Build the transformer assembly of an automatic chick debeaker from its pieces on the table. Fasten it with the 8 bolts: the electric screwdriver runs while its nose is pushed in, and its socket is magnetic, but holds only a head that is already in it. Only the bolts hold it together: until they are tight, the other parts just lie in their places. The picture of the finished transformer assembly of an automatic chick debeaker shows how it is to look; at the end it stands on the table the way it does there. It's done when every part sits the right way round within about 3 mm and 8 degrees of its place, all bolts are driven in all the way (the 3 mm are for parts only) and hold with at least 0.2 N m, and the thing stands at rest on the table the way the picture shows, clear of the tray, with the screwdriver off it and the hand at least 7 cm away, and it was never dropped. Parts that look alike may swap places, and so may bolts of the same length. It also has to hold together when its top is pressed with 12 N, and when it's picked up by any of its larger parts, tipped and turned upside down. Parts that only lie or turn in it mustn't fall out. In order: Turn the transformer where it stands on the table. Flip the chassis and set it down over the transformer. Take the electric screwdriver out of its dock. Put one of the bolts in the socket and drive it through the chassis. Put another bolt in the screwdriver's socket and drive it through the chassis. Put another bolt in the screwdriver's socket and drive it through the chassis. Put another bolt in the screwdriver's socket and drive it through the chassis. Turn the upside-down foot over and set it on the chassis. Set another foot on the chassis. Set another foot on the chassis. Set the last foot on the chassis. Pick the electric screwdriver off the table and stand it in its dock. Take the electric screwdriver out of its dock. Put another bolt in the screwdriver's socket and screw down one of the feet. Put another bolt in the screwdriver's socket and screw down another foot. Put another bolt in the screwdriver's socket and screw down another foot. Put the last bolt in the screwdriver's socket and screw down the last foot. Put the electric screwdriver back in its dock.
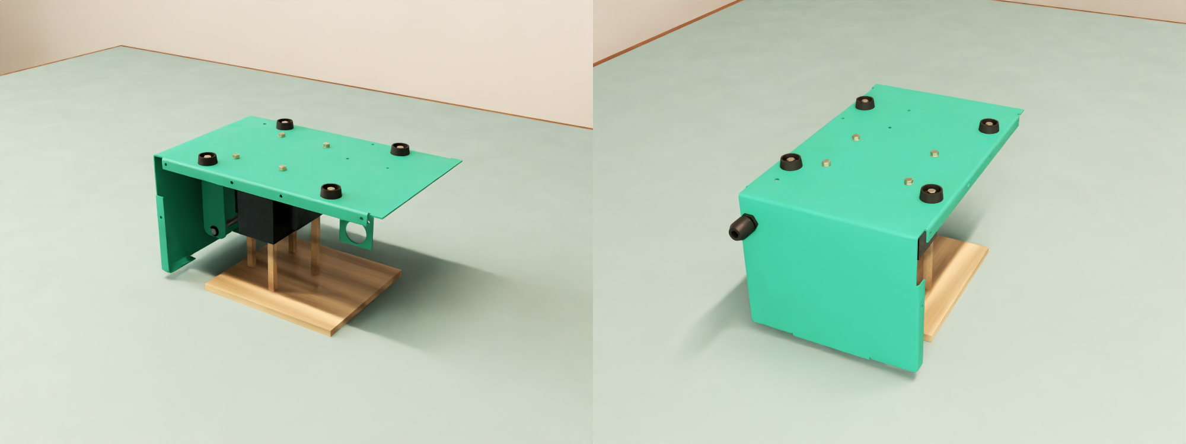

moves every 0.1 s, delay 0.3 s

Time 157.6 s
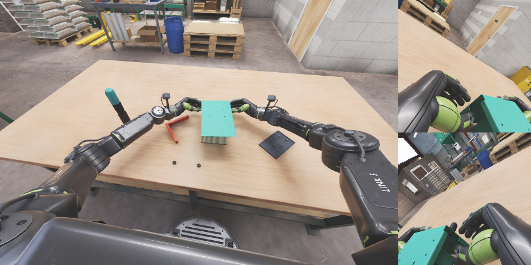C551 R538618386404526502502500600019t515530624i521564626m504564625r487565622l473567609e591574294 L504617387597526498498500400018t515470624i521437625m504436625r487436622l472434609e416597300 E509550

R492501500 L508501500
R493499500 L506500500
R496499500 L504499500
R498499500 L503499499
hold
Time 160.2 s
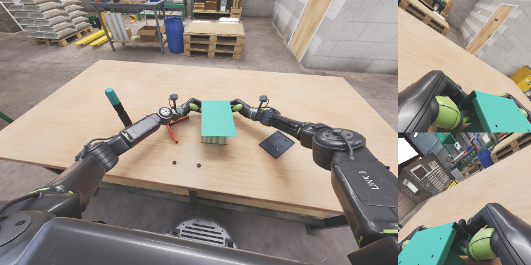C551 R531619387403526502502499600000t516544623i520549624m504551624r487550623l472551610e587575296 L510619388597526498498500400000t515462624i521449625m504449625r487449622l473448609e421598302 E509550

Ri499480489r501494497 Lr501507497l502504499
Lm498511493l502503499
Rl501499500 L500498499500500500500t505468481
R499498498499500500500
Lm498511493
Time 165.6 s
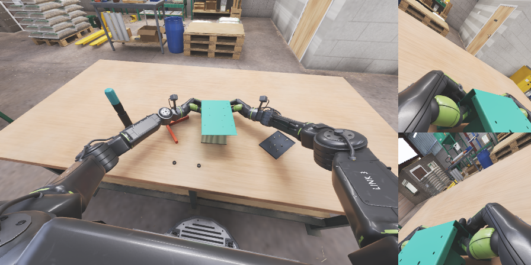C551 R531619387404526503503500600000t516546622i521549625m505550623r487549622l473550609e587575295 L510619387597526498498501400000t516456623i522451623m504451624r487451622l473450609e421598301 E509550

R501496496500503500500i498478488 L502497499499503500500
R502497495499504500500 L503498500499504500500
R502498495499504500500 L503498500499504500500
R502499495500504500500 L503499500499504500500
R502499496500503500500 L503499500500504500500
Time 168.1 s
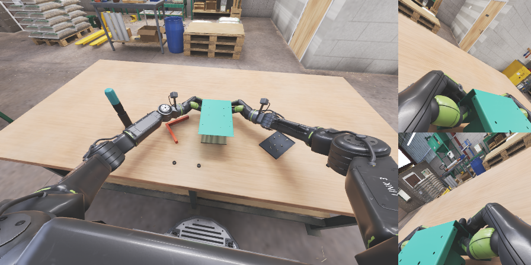C551 R533618385404526512512498599000t516546622i521549624m505550623r487549622l473550609e595574291 L512618388596526490489502401000t516456623i522452623m504451624r487451622l473450609e426599303 E509550

R499499498 L500499499499500500500
R499500498500500500500i498477487 L500500499500500500500
Ll501502499
R500499499501500500500 L501499499500500500500
hold
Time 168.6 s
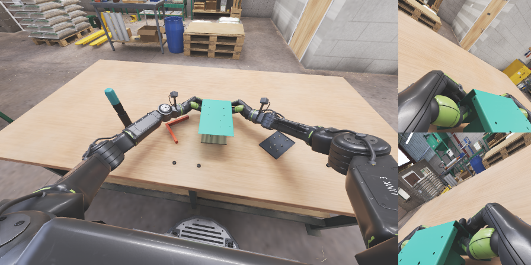C551 R533618385404526511511499599000t516546622i521549624m505550623r487549622l473549609e595574291 L512618388596526490489501401000t516456623i522452623m503451624r487452622l473450609e426598303 E509550

L500499499500500500500
hold
L500498499
hold
hold
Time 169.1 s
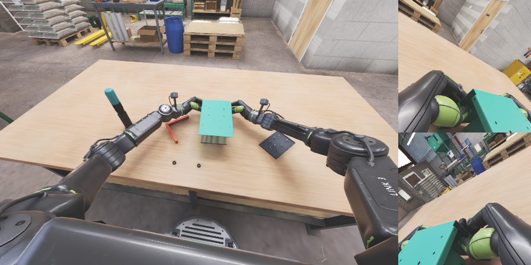C551 R533619385404526512511498599000t516546622i521549625m505550623r487549622l473549609e595575291 L512619388596526490489502401000t516456623i522452623m504451624r487452622l473450609e426599303 E509550

Ll500502499
hold
Rt504529483i498478487r502494498 Lt504470483i497513493m502512492
R499498498500500500500t502515493i499489495m500497498r501497499 L500499499500500500500t502484493i498506497m501506496r501503499l501501500
Rt500499500i500501500m500501500r500501500l500501500 Lt500501500i499500500m501500500r500499500l501500500
Rt500498500i500503500m500503500r499503500l500502500 Lt500502500i500497500m500497500r500497500l500498500
Rt500497500i500503500m500504500r499504500l500502500 Lt500504500i501496500m500496500r500495500l499496500
Rr500502500l500503500 Lr500497500l500496500
Rm500501500 L500499499m500498500r500498500
Rt500501500 Li500498501m500496501r500494500l500494500
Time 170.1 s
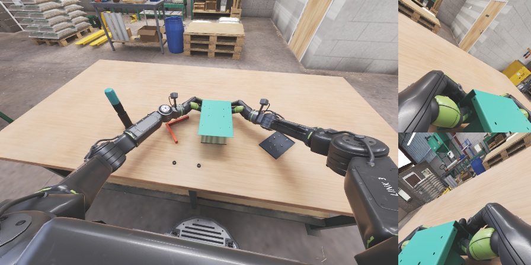C551 R533619385404526512512498599000t516543623i520551625m505552623r487551622l473551609e595575291 L512619388596526490489502401000t515459623i522450624m504449624r487450622l473449609e427599303 E509550

Rm500499500 Lt500502501i499496501m500496501l499494500
Lt500502501i499496501
Lt500502501i499497501m500498500
Lt500502500
Lt500501500
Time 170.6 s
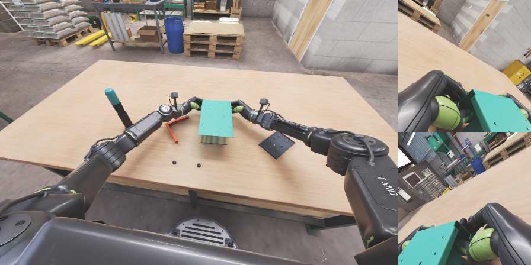C551 R532619385404526512511498599000t516542623i520552625m505554623r487553622l473553609e595575291 L512619388596526490489502401002t515462623i522446624m504444625r487443622l473442609e427599303 E509550

Li500499500
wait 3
Rt499495502i501498501m499499502r501498499l500499500 Lt500496500i500504500m500504500r500506500l500504501
hold
R500499499m500498501 Lt500496500i500505500m500504500r500506500l500505500
Rt501509497i499494497m500499499r500496500l500497500 Lt500501500i500505500m500505500r500504499l501505500
Rt503524490i498486494m501495497r500496500 Lt500495498i499502499m500501500r500503500l500504500
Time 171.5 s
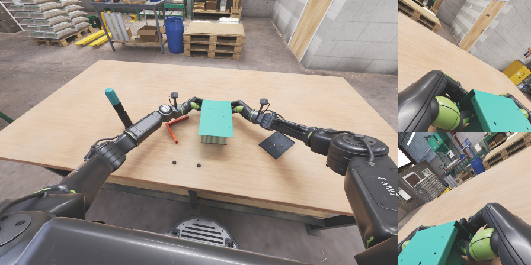C551 R533619386404526512512498599000t516541623i520553626m504554624r487552622l473553609e595575291 L512619388596526490489502401006t515464624i521442625m504443625r487442622l472440609e427599303 E509550

Rt505537480i498479489m501491495r501493497l500497500 Lt502480492i499509496m501504498r500501500l500502500
Rt505537479i499478489m501491495r502493496l501498499 Lt504467484i498516492m501507496r500503500l500503500
R500498499r502493496l501497499 Lt505463480i499519490m501510495r502507497
R500498499 Lt505465480i496519490r502509496
Rr501494497 Ll501503499
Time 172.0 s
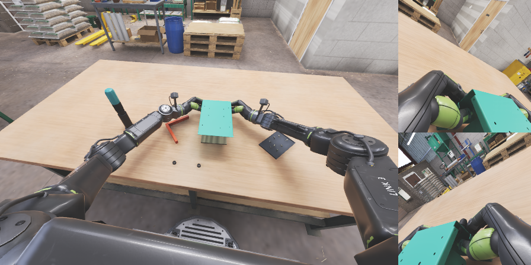C551 R532619385404526512511498599000t515542623i519549625m505551624r487550622l472551610e595575291 L512619388596526490489502401000t515460624i521448625m504448625r487449622l472447610e427599303 E509550

hold
Li498519490
Rl502497499
R500497499 L499497499l502502499
R500496499m499492496 L499496499
R500495499499500500500i498479489 L499495499r502509496
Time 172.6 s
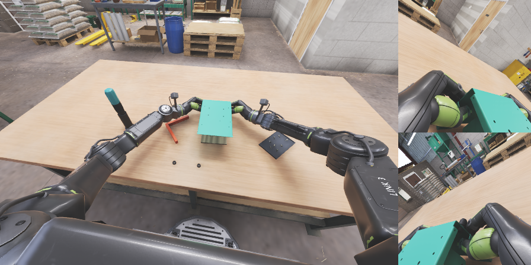C551 R533619385404526512511497599000t515542624i520549625m505551624r488549622l472550609e595575291 L512619388596526490489502401000t515458623i521449625m504449625r487449622l472449610e427599303 E509550

R501495499
R501497499498500501500m501493496 L500497499498499500500
R500499499498499501500 L499498498
L499499498499499501500r501509495
R500499499
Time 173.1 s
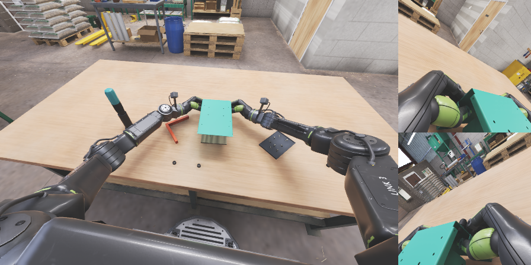C551 R533618386404526511511498599000t515542624i521549625m503551624r488549622l473550609e595574291 L512618388596526490489502401000t515458623i520449624m504448625r488449623l472449610e426599303 E509550

R500499499500500500500 L499499499
L499499499500500500500
R500499499501500500500 L499499500501500500500
hold
Li499518491
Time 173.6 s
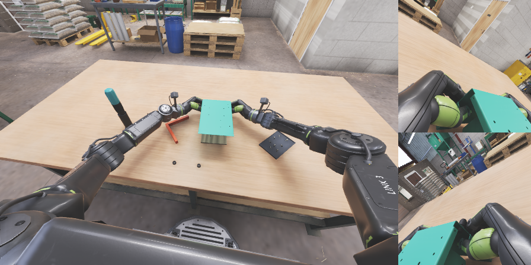C551 R532619386404526510510499600000t515542624i521549625m503551624r488549622l473550609e594574292 L512618388596526491490501400000t515458623i520449624m504449625r487449622l472449609e425598303 E509550

hold
hold
hold
hold
hold
Rm501493497
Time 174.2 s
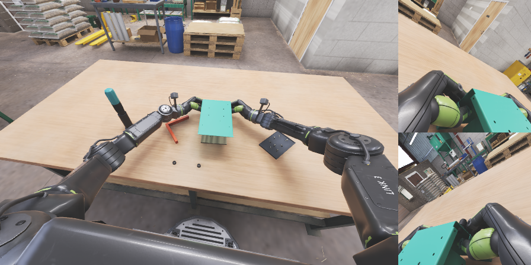C551 R532619386404526510510497600000t515542624i521549625m504551624r488549622l473550609e593575292 L512618388596526491490503401000t515458623i522449625m504449625r487449622l472449609e426599303 E509550

hold
Rt505535479
R501497499m501493496 L500497499
R501496498 L500496499r502509495
R501496498 L500496498
R501497498498501500500t505535480 L500497498499499500500t506465480
L500498498498499500500
R500499498498500500500i498480490 L499499498
L499499499l502502499
R500499499l502496498 L499499499
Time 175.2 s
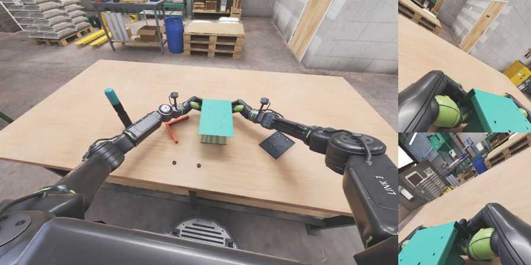C551 R533618386404526510510498599000t515542623i521549625m504551624r488549622l473550610e594574292 L512618388596526491490503400000t515458623i522449625m504449625r487449622l473449609e425599303 E509550

R500499499500500500500 L499499499
R500499499501500500500 L500500499500500500500i497517491
R501499499l502497499
L500499499500500500500
L499498499
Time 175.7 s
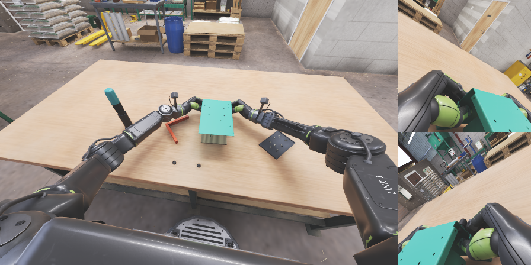C551 R532619386404526509509499600000t515542623i520549625m504551624r488549622l473550609e593574292 L512618388596526491491502400000t515458624i522449625m504449625r487450622l473450609e425599303 E509550

Ll501501499
hold
hold
hold
Rt504535480 Li498517492l500501500
hold
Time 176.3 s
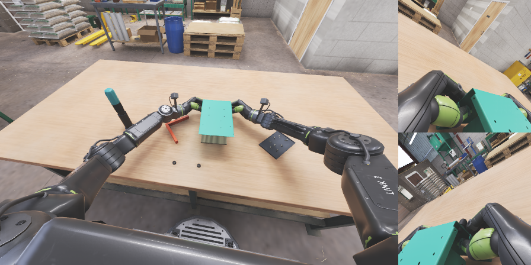C551 R533619386404525510509498600000t515542623i520549625m504551624r488549622l473550609e593575292 L512619388596526491490503400000t515458623i521449625m504449625r487449622l473449609e426599302 E509550

Rl502496498
R500497499 L499497499l501502499
R500496499
L499496499
R500496498 L500496499
R500496498499501499500 L500497499499500500500
R500498498498501499500 L500498498498500500500
L500499498r502510495
R501499498m500494497
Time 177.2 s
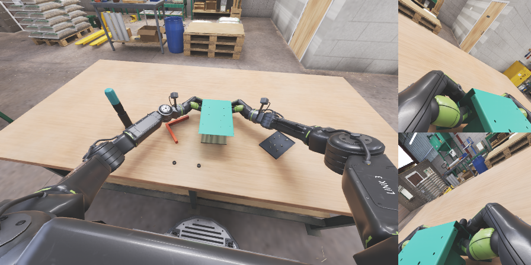C551 R532618386404525510509498600000t515542623i520549625m504551624r488549622l473550609e594574292 L512618388596526491490503400000t515458623i521449625m504449625r487449622l472450609e426599303 E509550

L500499499
R500499498500500499500 L500500499500500500500l501501500
R500499499501500499500
L499499500500500500500
Ll501502499
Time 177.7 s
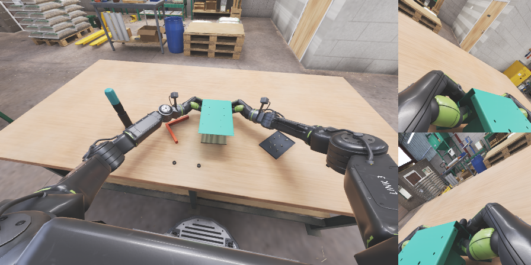C551 R533618386404526510510499599000t515542623i520549625m504551624r488549622l473550609e594574292 L512618388596526491490502400000t515458623i521449625m504449625r488449622l472450609e426599303 E509550

hold
hold
hold
Lr501510494
hold
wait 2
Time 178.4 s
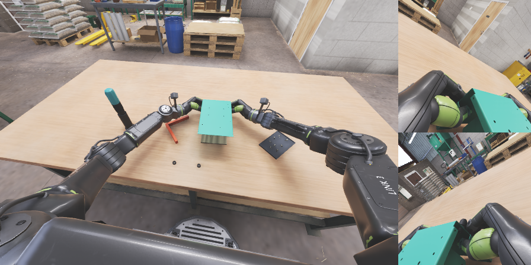C551 R533619386404527510510497599000t515542623i520549625m504551624r488549622l473550609e594574292 L512618388596525491490502401000t515458623i521449625m504449625r488449622l472449609e427600302 E509550

hold
R500497499 L499497499
R500496498 L499496498
R500496498 L500496498
R501496498 L500496498499499501500
R500497498499500501500 L499497498
R500498498t504534481 L499498498499499501500
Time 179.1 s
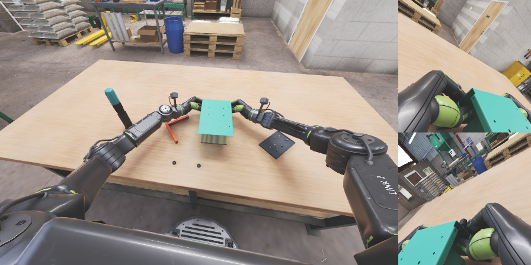C551 R532618386404527510510498599000t515542623i520549625m504551624r488549622l473550609e594574292 L512618388596525491490502401000t515458623i521449625m504449625r486450621l472450609e426599302 E509550

R500499498 Ll500501500
Li499516492
R500499499500500500500 L499499499500500500500t506466481
L499500499l501502499
L500500500500500500500i500517492r503510494
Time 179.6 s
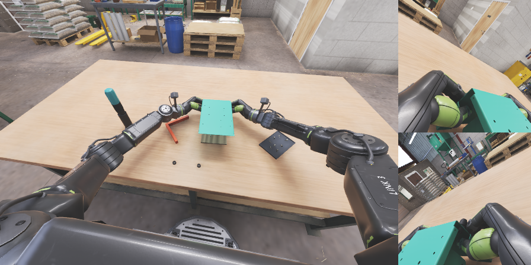C551 R532618385404526510510498600000t515542623i520549625m504551624r488549622l473550609e594574292 L512618387596526492491502400000t515458623i521449625m504449625r486450621l472449609e425599302 E509550

R501498499500501500500
L500498499500499501500m501509495
R500498499500500500500
Li499516492
Lm500510494
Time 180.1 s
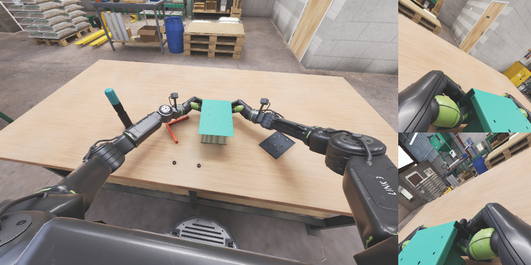C551 R532618385404526510510497599000t515542623i520549625m504551624r488549622l473550609e594575292 L512618388596526492491503400000t515458623i520449625m504449625r487450621l472450609e426599302 E509550

hold
Li497515493m499510494
Lt505465480i496514493r502509495
Li498515492
Li502518491m500509495
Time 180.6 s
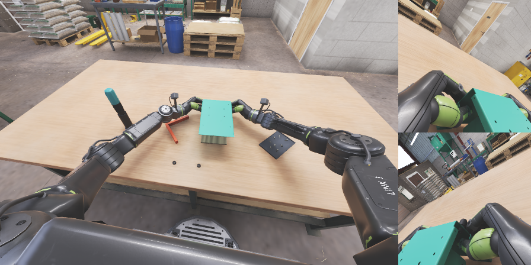C551 R532618386404526510509497600000t515542623i520549625m504551624r488549622l473550609e594575292 L512618388596527492491503400000t516458624i523449625m507449624r487450621l473450609e425599302 E509550

R500496498 L499497499
L499496499499500500500i499515492m501508495
R501496498 Li498515493
R501497498498501499500 L499498498498500500500
R501497497 Li502517492r503510495
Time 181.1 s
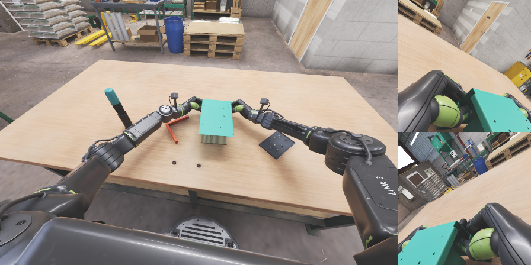C551 R532618385404526510509497600000t515542623i520549625m504551624r488549622l473550609e594575292 L512618388596526492491503400000t515458624i521449625m503449624r487450621l472450609e425599302 E509550

R501498497 Lm501509495
R501499498 L499499499499500500500i500517492
R500500499i498480490m501493496 L499499499500500500500r501509495
R500500499500500500500 L499499500m499510494l500501500
Li499516492
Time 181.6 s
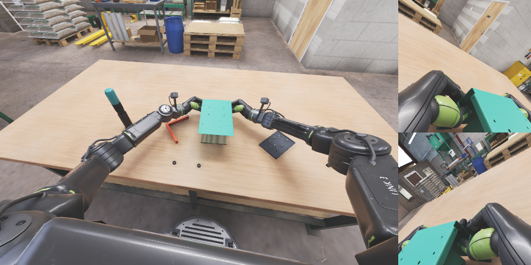C551 R532618385404526510510498599000t515542623i520549625m504551624r488549622l473550609e595574291 L512617387596526491491502400000t515458623i519449625m505449624r488450621l472450609e425599302 E509550

R500499499501501499500i498481490 L500499499500500500500m500509495r502510495
Li499515493m502507497
R500498498500500500500
Ri498481490 L499498499500499500500i500516492m501508495
R500498499499500500500i498480490 L499498499t506466481i502519491m501509495
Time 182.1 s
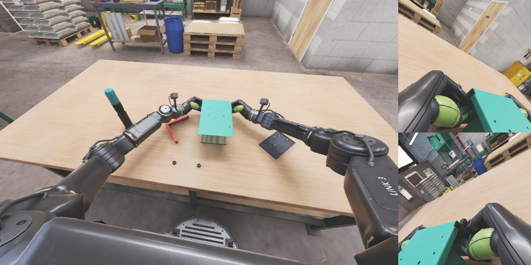C551 R532618385404527511510496599000t515542623i521549625m504551624r488549622l473550609e595575291 L512618387596526491490503401000t515458624i521449625m503449624r487450621l472450609e426600302 E509550

Li502518491
Ri498481491 Li500516492
Rm501494497 L500498499499500500500i499514493
hold
Ri498481490 Li496512494
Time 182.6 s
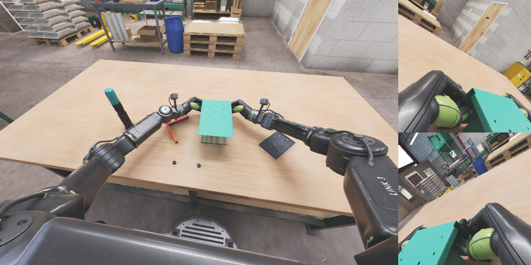C551 R532618385404527510510496599000t515542624i521549625m504551624r488549622l473550609e594575291 L512618387596526492491504401000t516458624i521449625m505449624r487450621l472450609e426600302 E509550

R500499498500500500500t502520491i499489495m500496498r500497498l501498499 L500498499500500500500t502479491i494507497m500505497r501505497
Rt500502500i500499500m500499500r500499500l500499500 Lt500498499i499501500m500501500r500501500l500501500
Rt500498500i500502500m500502500r500502500l500502500 Lt501502500i501499500m500498500r500498500l500498500
Rt500496500i501505501m500504500r500504500l500503500 Lt501503500i502497500m500497500r500497500l500496500
Rt500495500i500510501m500506500r500509500l499510500 L500498498500500500500
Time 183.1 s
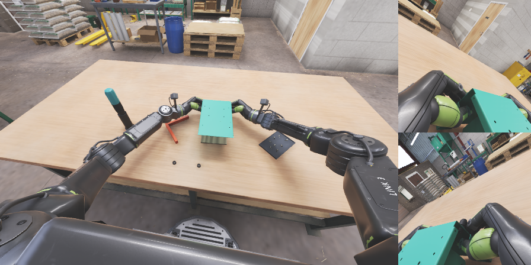C551 R533618385404526510510496599000t515541624i519549625m504551624r487549622l473550609e594575291 L512618388596526492490504401000t515459624i523448625m505449624r487449621l472450609e426600302 E509550

Rt501495500i500513501l500509500 Lm500498500l500498500
Rt500498500i501514500m500503501
Ri502513498l500503500
Rt500501500i501501498m500501500
Ri500495500m500501500
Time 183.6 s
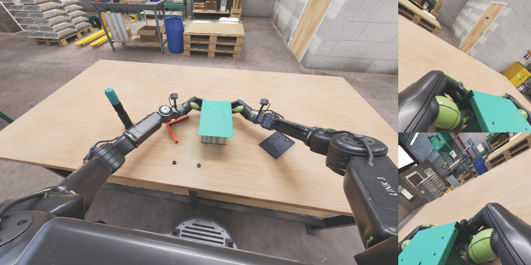C551 R532618385404526510510496599008t515534624i520558627m504557625r487558622l472559609e594575292 L512618388596526492490504401002t516463624i526445625m505446624r487446622l472446609e426600302 E509550

hold
hold
hold
hold
hold
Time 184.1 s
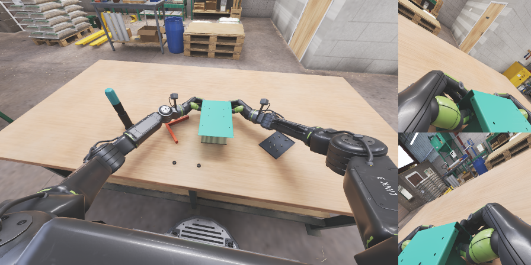C551 R532618385404527510510496599009t515535624i521560626m504559625r487559622l472561609e594575292 L512618388596526492490504401002t516463624i526445625m505445624r487446622l472446609e426600302 E509550

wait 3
Rt500504500i500494500m500495500r500494500l500495500 Lt499496500i496503500m499503501r500503500l500501500
Li495504500
Rt500504500i500493499m500495500r500494499l500495500 Lt499500500i496504500m500504500
Rt500504500i500495499m500495500r500496499l500495500 Lt500492497i498503498m500501499r500503500l500503500
Rt500504500i500498500 Lt502477490i499511495m501504497
R500498499t501509497i500495498m500498499r500495500l500494500 Lt505464481i498517491m501507495r501505498l500502500
Rt503523489i499487494m500495496 Lt505464479i498518491m501508495r502507497
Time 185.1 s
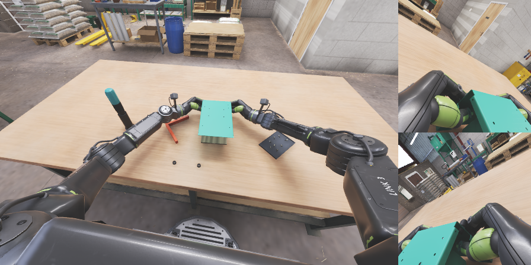C551 R532618385404527510510496599000t515539624i521553626m504553625r487553622l472556609e594575292 L512618388596526492491504401000t515462624i521448626m504448625r487449622l473447609e426600302 E509550

Rt505535480i498480490m501491494r501495498 Lt505464480m500508496l500501500
Rt505536478i498480489m501491494r502493497l501498499 L499498500l501502499
Rt504532481i498481490m501491495r502493497l501497499 Lt504469482i497517491m500508496r501507496l501503499
Rt504529483i498480490m500490495r501494497 Li497518491
Rr501494497
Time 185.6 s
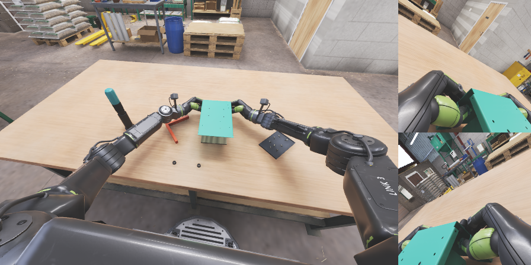C551 R532618385404527510510496599000t516545622i521550625m505551624r487550622l472550610e594575292 L512618387596526492490504401000t516454622i522450624m504450624r488451622l472449610e426600302 E509550

hold
Rm501491495l502499499
hold
Lt504471483
hold
R500497498i498481490
